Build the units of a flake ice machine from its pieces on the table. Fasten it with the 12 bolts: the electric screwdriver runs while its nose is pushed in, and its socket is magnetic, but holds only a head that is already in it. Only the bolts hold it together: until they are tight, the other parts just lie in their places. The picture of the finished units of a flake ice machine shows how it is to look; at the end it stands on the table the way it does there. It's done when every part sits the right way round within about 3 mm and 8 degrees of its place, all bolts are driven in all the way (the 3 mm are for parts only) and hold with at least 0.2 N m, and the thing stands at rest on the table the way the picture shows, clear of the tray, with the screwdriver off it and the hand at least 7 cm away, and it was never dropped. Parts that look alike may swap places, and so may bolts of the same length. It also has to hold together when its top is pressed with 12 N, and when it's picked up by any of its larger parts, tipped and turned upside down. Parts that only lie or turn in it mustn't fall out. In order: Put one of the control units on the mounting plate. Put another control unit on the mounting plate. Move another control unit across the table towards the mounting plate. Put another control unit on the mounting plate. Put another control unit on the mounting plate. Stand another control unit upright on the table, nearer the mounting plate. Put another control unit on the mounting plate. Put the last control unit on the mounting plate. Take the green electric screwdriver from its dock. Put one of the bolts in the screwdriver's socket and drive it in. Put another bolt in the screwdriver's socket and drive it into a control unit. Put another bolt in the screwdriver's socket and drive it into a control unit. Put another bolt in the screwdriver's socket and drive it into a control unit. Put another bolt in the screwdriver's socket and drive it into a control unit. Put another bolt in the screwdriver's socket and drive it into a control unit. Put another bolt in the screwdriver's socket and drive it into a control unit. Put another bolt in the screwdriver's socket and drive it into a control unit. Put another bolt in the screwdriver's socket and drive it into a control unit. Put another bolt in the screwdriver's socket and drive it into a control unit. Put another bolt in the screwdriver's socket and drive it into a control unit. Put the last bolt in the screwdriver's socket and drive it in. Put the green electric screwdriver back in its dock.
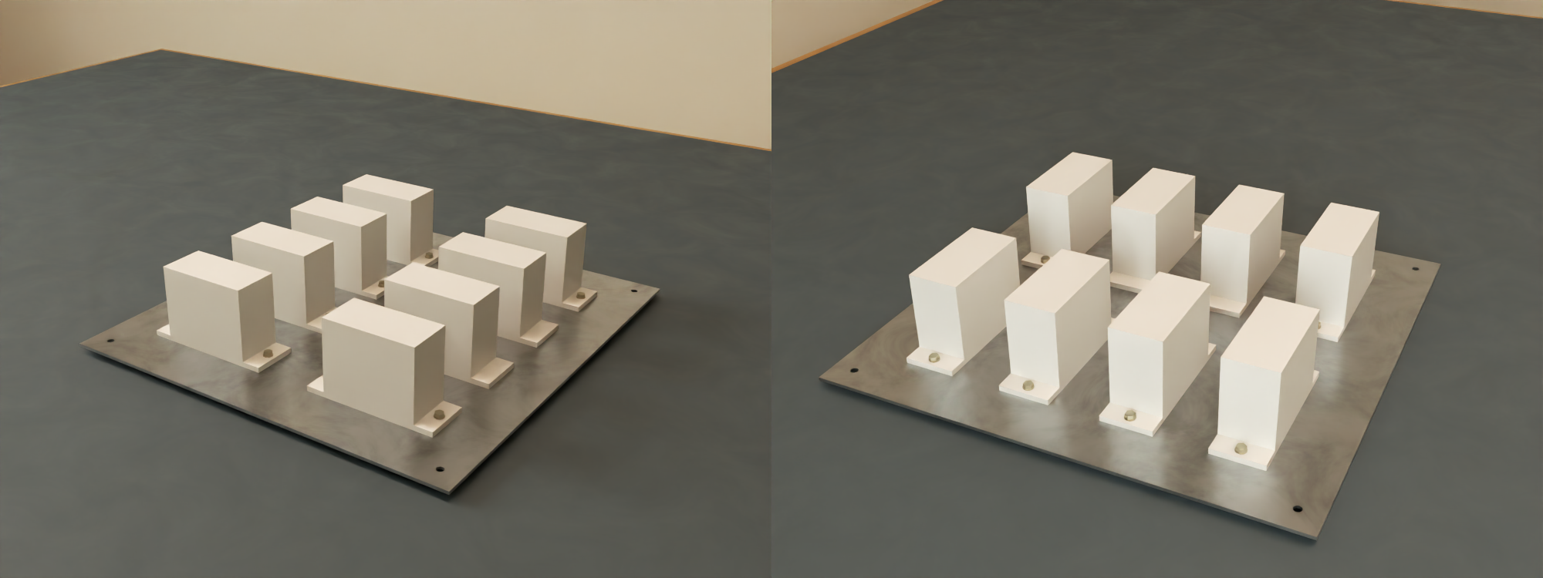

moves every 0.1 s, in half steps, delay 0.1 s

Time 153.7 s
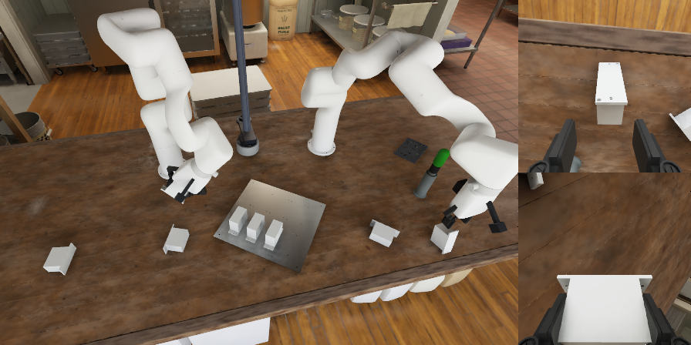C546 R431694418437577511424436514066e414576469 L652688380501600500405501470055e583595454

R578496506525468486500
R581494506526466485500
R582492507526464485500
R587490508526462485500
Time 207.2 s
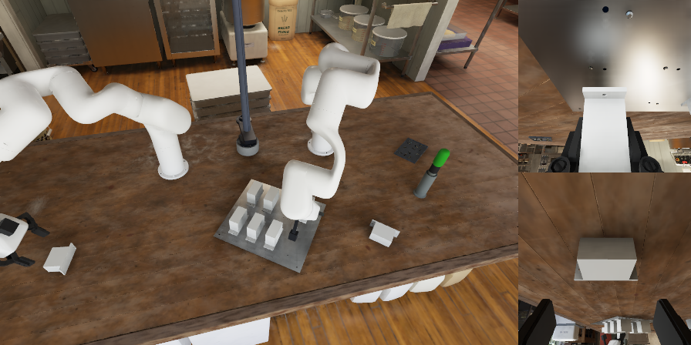C546 R337696360554584504493500600089e384604414 L541702402525579556409500542033e560598451

R508528501 L500516500
R515544503 L501520502
R515550503e509512485 L501516502
R514550505500502500500 L500514500
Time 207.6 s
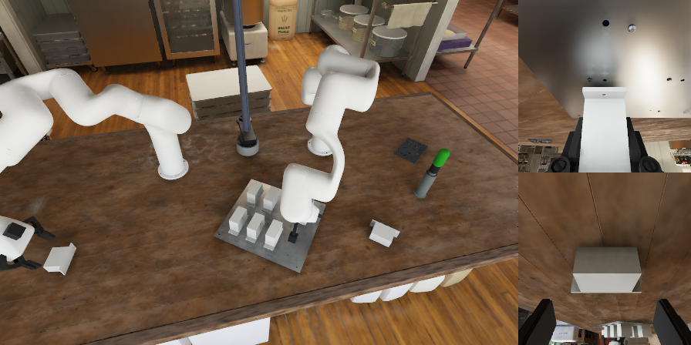C546 R339703360554584504493500600089e384605413 L541705402525579556409500542033e560599450

R512544503 L500512500
R508532501 L500508500
R508526501 L500506500
R504514499 L500506500
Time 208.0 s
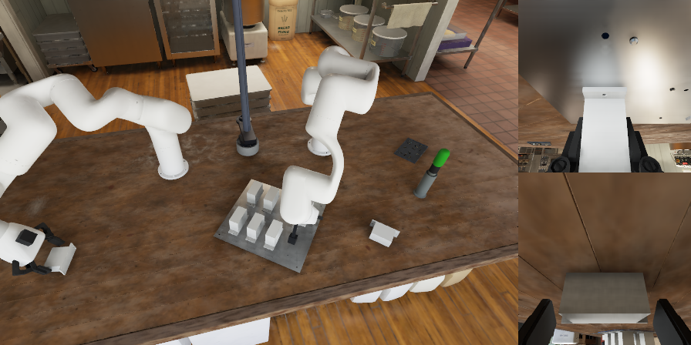C546 R342711361555584504493500600089e385608411 L541707402525579556409500542033e559600449

R500502500
R500500500
R500500500500500500460
R500500500500500500460
R500500500500500500460
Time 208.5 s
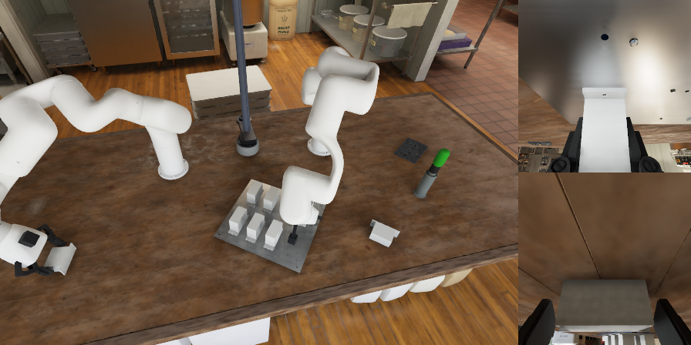C546 R342713361554584504494500600089e385608410 L541707402526579556409500542033e559600449

R500500500500500500460
R500500500500500500460
R500500500500500500490
R500500500500500500490
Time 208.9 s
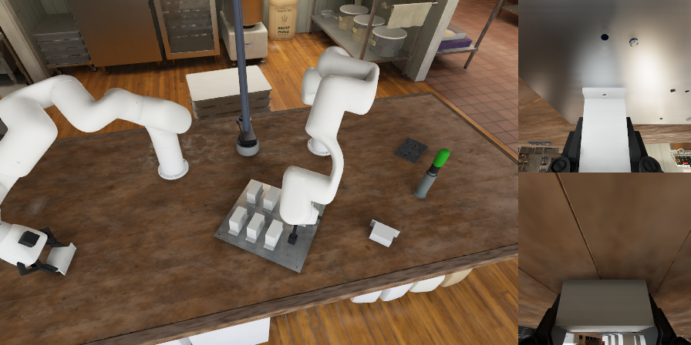C546 R342713361554584504494500600066e385608410 L541707402526579556409500542033e559600449

R500500500500500500490
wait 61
L500504500500500500516
hold
hold
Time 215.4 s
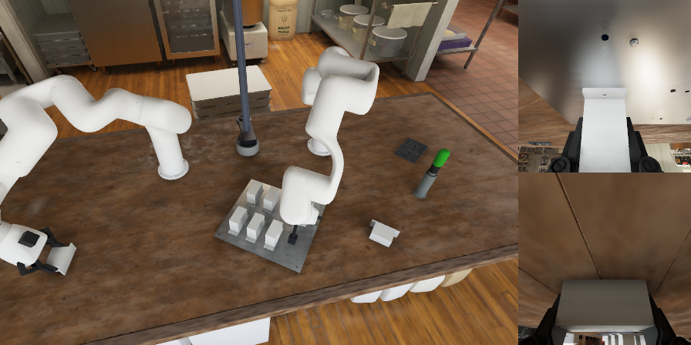C546 R342713361554584504494500600066e385608410 L541707402526578556409500542033e559600449

hold
hold
hold
R500494500 L500494500
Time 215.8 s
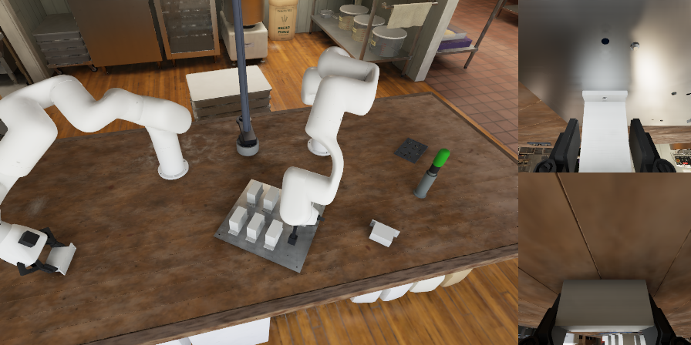C546 R342713361554584504494500600066e385608410 L541708402526579556409500542049e559600449

R500474500 L500476500
R507452502500502503500 L500452500500500500540
R531440504501508507500 L502426496
R562450508501514512500 L514418495498500501500
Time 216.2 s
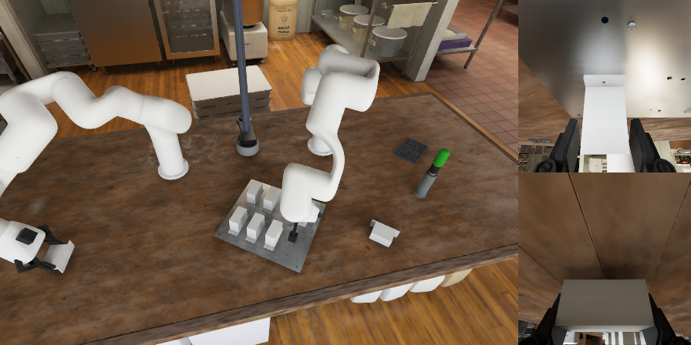C546 R343707361554584503494500600066e387605412 L541703403526579556409500542049e560598451

R577468508500520520500 L544440481497502502500
R580484512501522527500 L576472471497504502500
R571494510503520530500 L594496465497502502500
R563496509506518534500 L599502461495504504500
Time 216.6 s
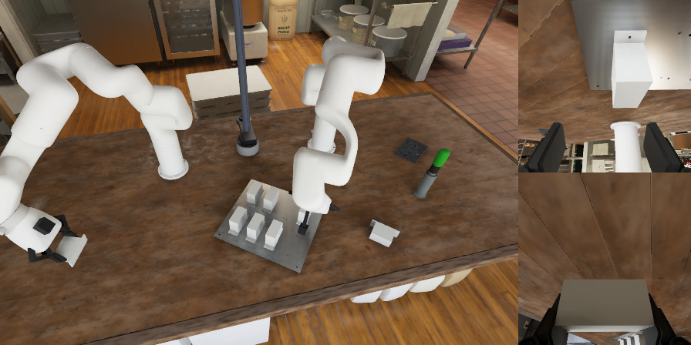C546 R357700363542591497508500600066e401590424 L550690399525580554410499543079e563593456

R553496507507514535500 L602504462497504502500
R549498508507512535500 L600504463497506502500
R545496506507512535500 L598504460496506501500
R539494505508512537500 L604504458494506499500
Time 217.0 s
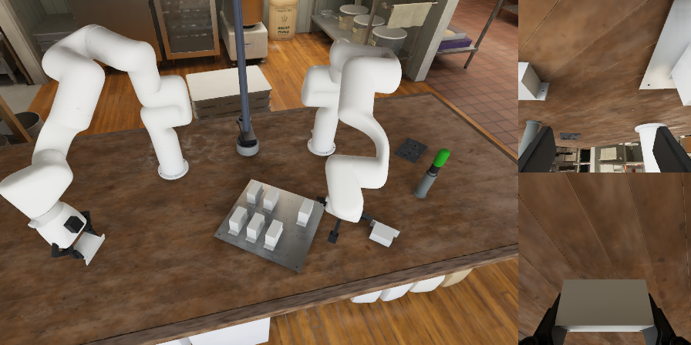C546 R369699365518598497520499598066e410581439 L571691391525582551411498546089e569594454

R534492504510510535500 L595506462497506500500
R534492504509508534500 L586506464497506500500
R536494505511508534500 L577504466497506500500
R532496505511510534500 L557510476
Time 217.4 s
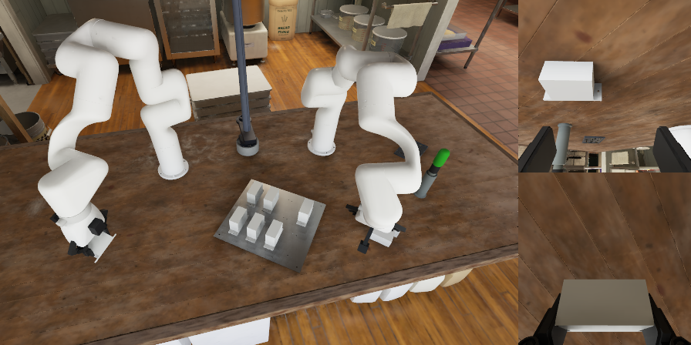C546 R378698366491600503528500596066e411579447 L593692382527584548413499550089e575598450

R531494504513510536500 L535518486499504498500
R528494506513508536500 L521524494
R528494506514508535500 L504516499
R526494505514508535500e561518471 L500506500500500500500
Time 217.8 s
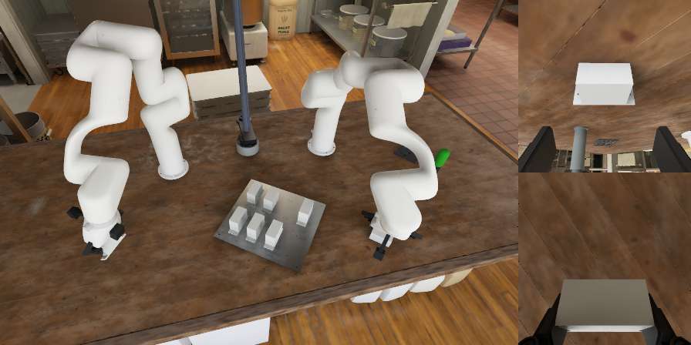C546 R384697368467594512535500594066e416579446 L602695379528584547415500552089e577601447

R528494504514506535500
R526496505515506536500
R526496505517508535500
R529496505517508532500
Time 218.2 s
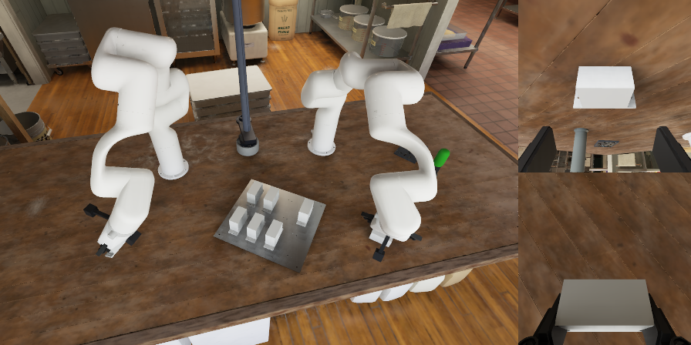C546 R390696369445580524540501592066e429583440 L602696379528584547415500552089e577602447

R524496504516508531500
R522502503515506529500
R520520502514506525500
R512538503509504518500
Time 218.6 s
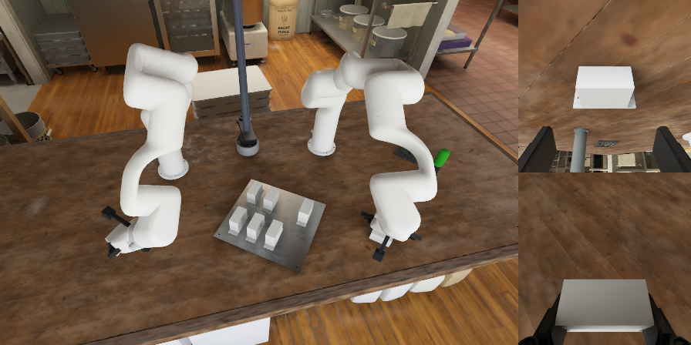C546 R395696370430562535545500590066e443592433 L602696379528584547415500552089e577602447

R502544503
R501536502
R500520500
hold
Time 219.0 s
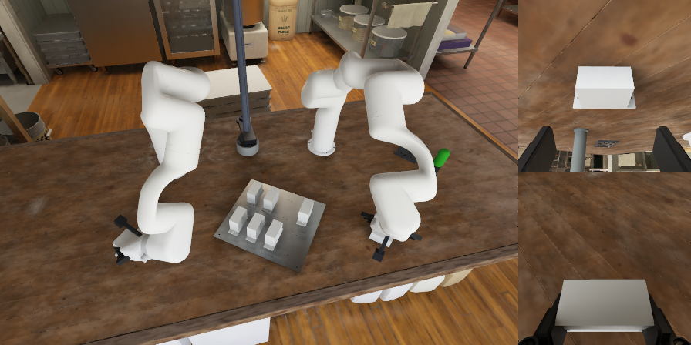C546 R397704370426554539546500589066e450601427 L602696379528584547415500552089e577602447

R499500498
hold
hold
hold
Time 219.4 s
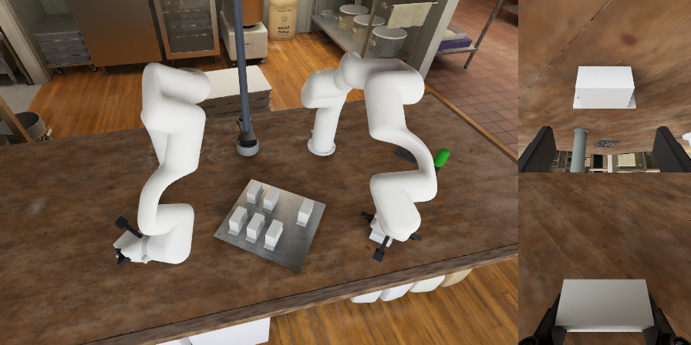C546 R397705370426555539546500589066e450601427 L602696379528584547415500552089e577602447

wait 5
R501504502
R501514502
R500520503
R498518501
R500514500
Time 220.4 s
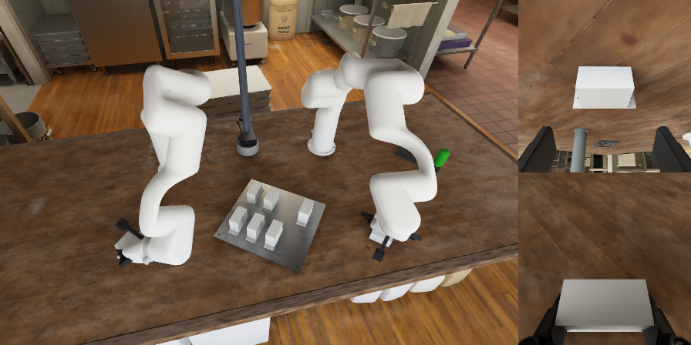C546 R397707371426554539546500589066e451602426 L602696379528584547415500552089e577602447

R500510500
R502506499
R499504498
R500504500
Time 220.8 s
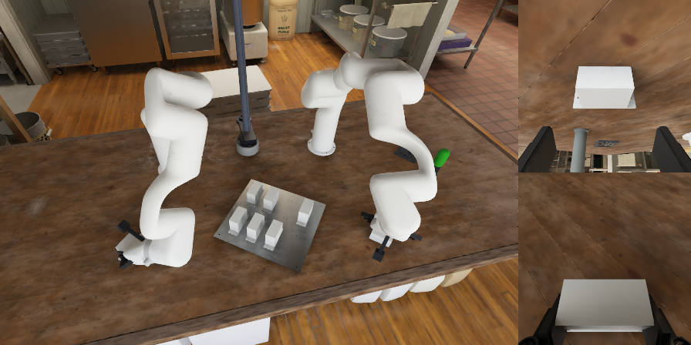C546 R397710371426555539546500589066e451604425 L602696379528584547415500552089e577602447

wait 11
L501506502
L504522505
L507538509
L509550515
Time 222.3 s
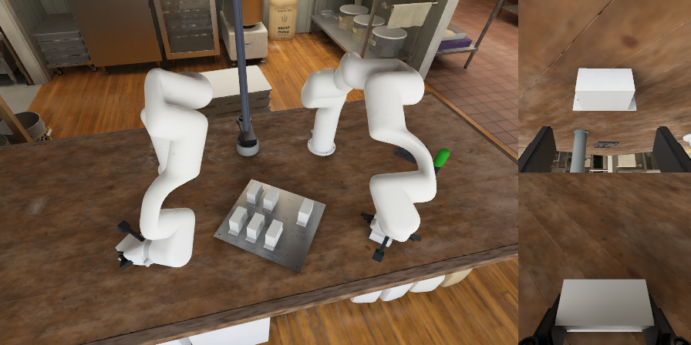C546 R397710371426555539546500589066e451604425 L602698379528584547415500552089e577602447

L509550515
L510546513500502500500
L510538510
L508528507
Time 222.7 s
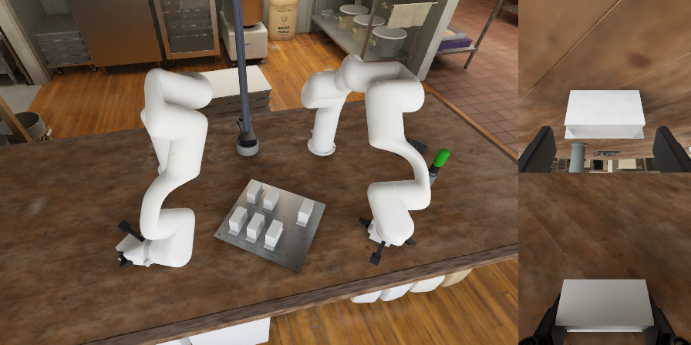C546 R397710371426555539546500589066e451604425 L604708382528583547415499552089e578604445

L504518505
hold
hold
L499498498498500501460
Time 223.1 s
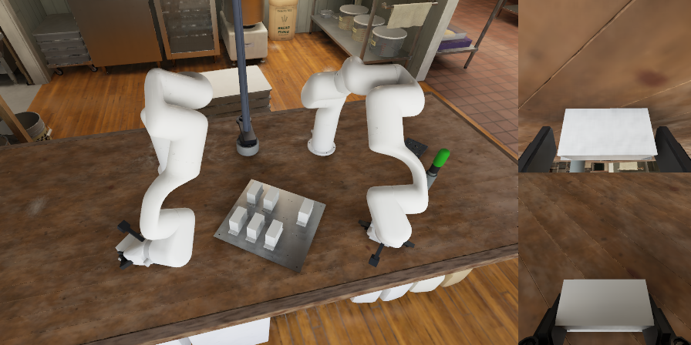C546 R397710371426555539546500589066e451604425 L605713383529583547415499553089e579605444

L498500501500500500460
L500500500500500500460
L500500500500500500460
L500500500500500500460
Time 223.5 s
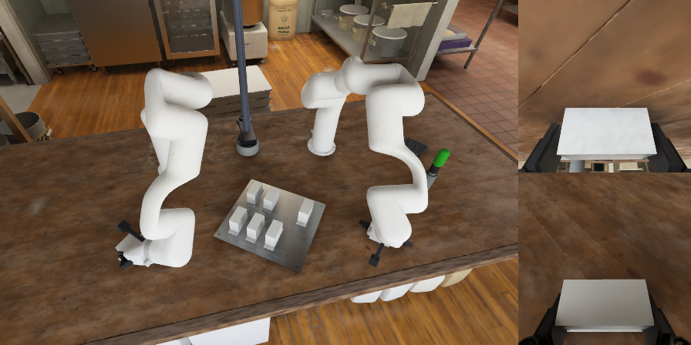C546 R397710371426555539546500589066e451604425 L605713383528584547415499553072e579605444

L502500499499500498490
L500500500500500500490
L500500500500500500490
hold
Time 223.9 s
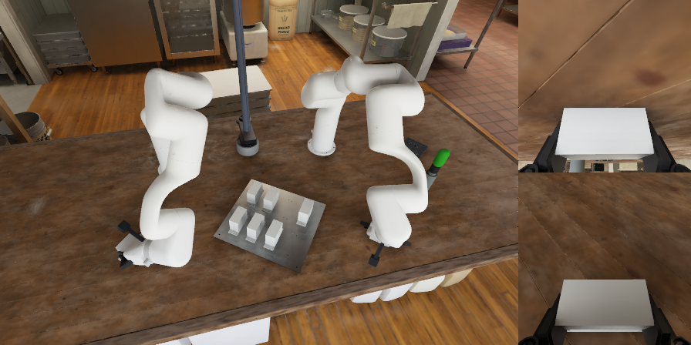C546 R397710371426555539546500589066e451604425 L605713383528584547415499553066e579605444

hold
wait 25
R500504500500500500516
hold
hold
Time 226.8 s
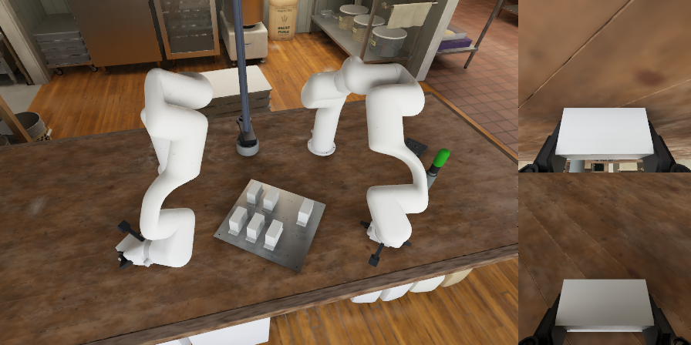C546 R397710370426555539546500589068e451604425 L605713383528584547415499553066e579605444

hold
hold
hold
R500492500 L500492500
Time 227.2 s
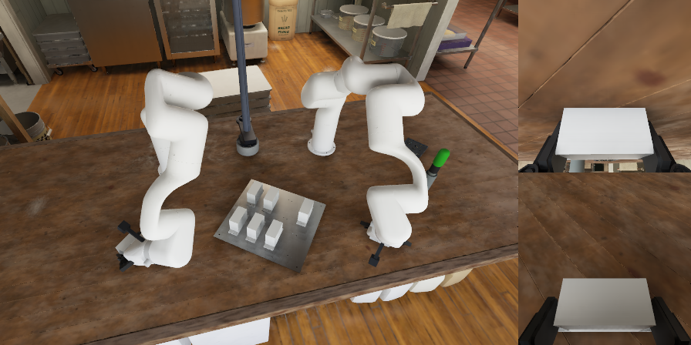C546 R397710371426555539546500589082e452604425 L605713383528584547415499553066e579605444

R500472500 L499472498
R500448500502500499500 L492450496494506502500
R500424500502500496500 L471440492485516509500
R498422501507496489473 L451450492478526517500
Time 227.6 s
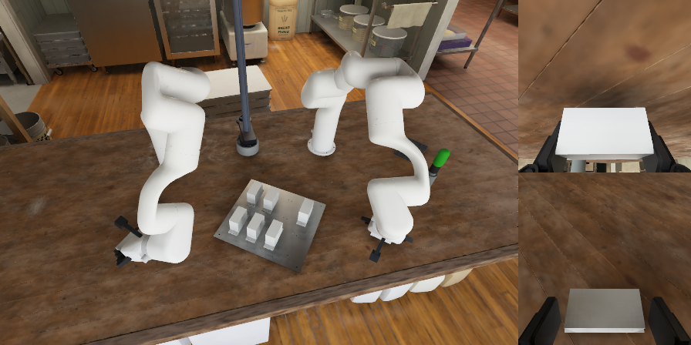C546 R397702371426555539546499589082e450601427 L603705383529586543417500556066e578601447

R500442500516490475500 L439472489473532524500
R500470503522486463500 L436486489471536528500
R497486502524484459500 L433492491473538531500
R501496502523482457500 L427490488473538534500
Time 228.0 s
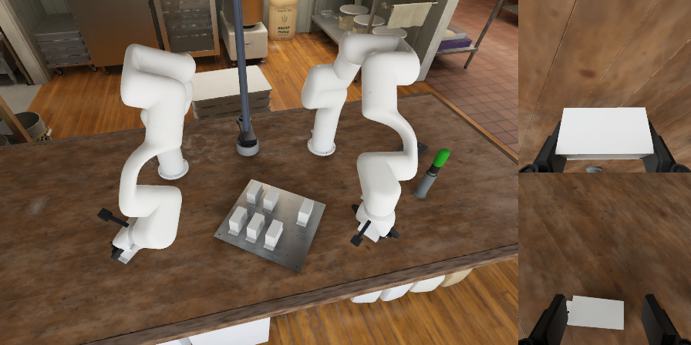C546 R397692371436565540536479591066e440591433 L590700381520596519434499575066e577589460

R503498500518480458500 L429490490475538537500
R498496501515480461500 L430490491478538537500
R498498501511480461500 L429488490482538539500
R500500500507480464500 L427488491483538541500
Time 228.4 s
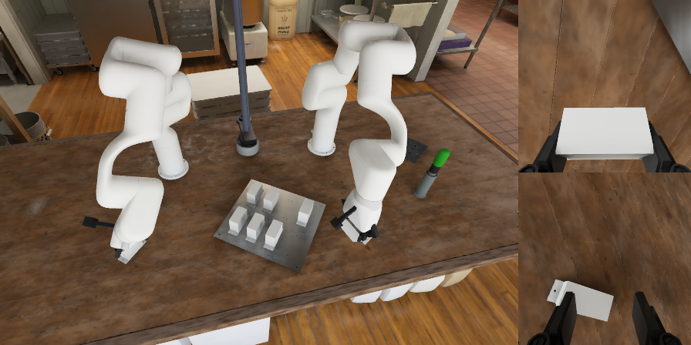C546 R397691371451577541513459590055e431586435 L574698378496600499458499591066e578584470

R500496500506478465500 L430488491486538544500
R500496500504476466500 L430488491490538543500
R500498500503476468500 L432490494495538542500
R500498500500474467500 L429486494496538544500
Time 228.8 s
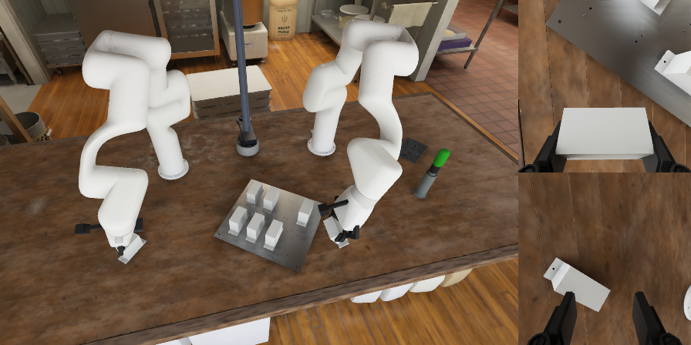C546 R397690371465586538485455588055e424583439 L558695377466594496486499599066e581584470

R501498502497472467500 L431486496500538546500
R500496500495470468500 L431488496504538545500
R500496500493466468500 L431488496507538545500
R499496498488464469500 L429488494509538544500
